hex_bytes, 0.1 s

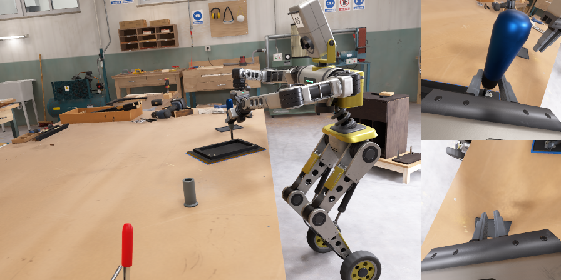R 138 397 2056, 0 100 0, -73 0 -69, 14. L 71 397 1836, -40 50 77, 88 0 47, 34. Base. Camera 521, -2 26 97, 100 8 0

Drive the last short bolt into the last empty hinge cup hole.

800800800800800800DEA800800800800800800C71800800800
